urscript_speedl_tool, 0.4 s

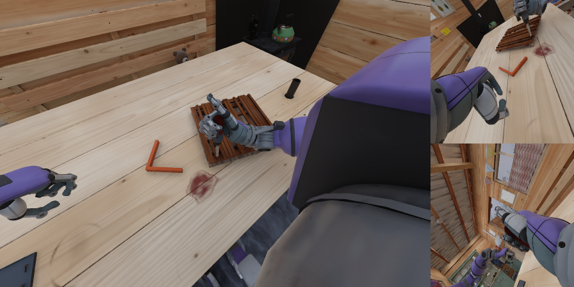R -29 255 211, -63 -34 -70, -65 -27 71, 0, tips 67 94 79, 21 35 72, 5 36 72, -11 34 67. L -355 351 86, -1 100 0, -42 -1 -91, 4, tips 18 -33 106, 18 -61 108, 6 -43 74, -10 -40 66. Base. Head -38 55. Camera 492, 0 82 57, 100 0 0

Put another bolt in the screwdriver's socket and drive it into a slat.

speedl(in_tool([0.000, 0.000, 0.000, 0.00, 0.00, 0.00]), a=5) # right
rq_move(255) # right
set_thumb([0.000, 0.000, 0.000]) # right
set_index([0.000, 0.000, 0.000]) # right
set_middle([0.000, 0.000, 0.000]) # right
set_ring([0.000, 0.000, 0.000]) # right
speedl(in_tool([0.000, 0.000, 0.000, 0.00, 0.00, 0.00]), a=5) # left
rq_move(244) # left
set_thumb([0.000, 0.000, 0.000]) # left
set_index([0.000, 0.000, 0.000]) # left
set_middle([0.000, 0.000, 0.000]) # left
set_ring([0.000, 0.000, 0.000]) # left
set_base([0.000, 0.000, 0.000])
set_head([0.00, 0.00])
